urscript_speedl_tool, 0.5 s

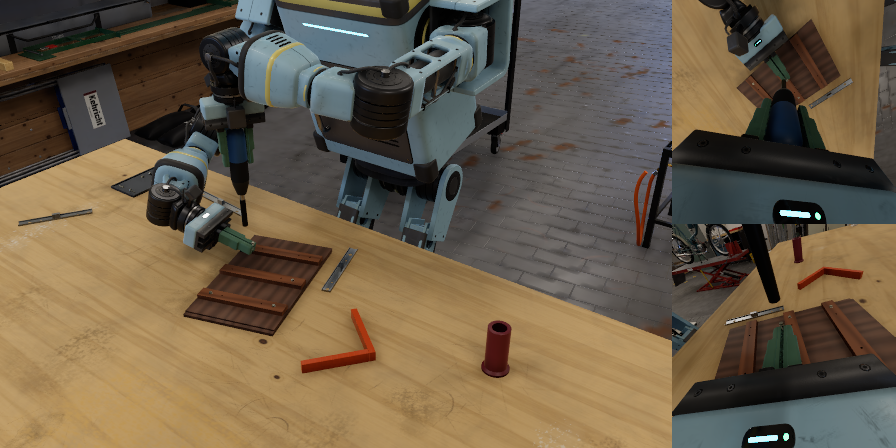R -204 764 1248, 88 29 -39, -41 0 -91, 2. L -205 564 1247, 0 100 1, 95 0 31, 35. Base. Camera 836, -2 50 87, 100 3 0

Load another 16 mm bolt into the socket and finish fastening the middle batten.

speedl(in_tool([0.016, 0.019, -0.022, 0.00, 0.29, -0.01]), a=5) # right
rq_move(255) # right
speedl(in_tool([0.009, -0.006, 0.005, 0.00, 0.00, 0.06]), a=5) # left
rq_move(254) # left
set_base([0.000, 0.000, 0.000])
